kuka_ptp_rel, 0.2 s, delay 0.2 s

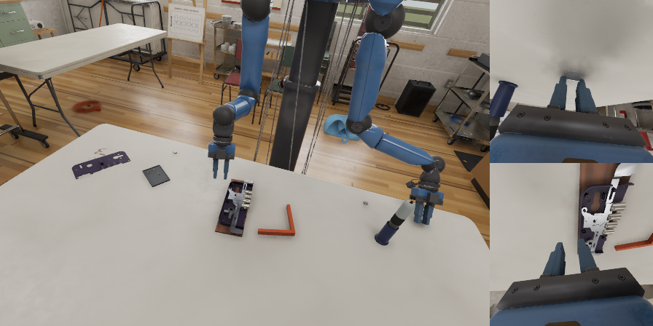R joints 0 -9 116 5 -87 -15, 447 -197 113, 33 9 -94, -27 96 0, 28. L joints 78 3 80 38 -73 -80, 296 590 21, 62 7 -78, -12 99 0, 21. Torso joints 727. Base. Camera 1062 38 724, -75 -18 -64, -30 95 8

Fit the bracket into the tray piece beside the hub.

R: PTP_REL {A1 -1.85, A2 -1.69, A3 0.41, A4 -0.45, A5 4.53, A6 -5.76}
R: GRIP(15.6)
L: PTP_REL {A1 -1.91, A2 -1.63, A3 4.54, A4 -0.52, A5 -4.34, A6 6.27}
L: GRIP(15.2)
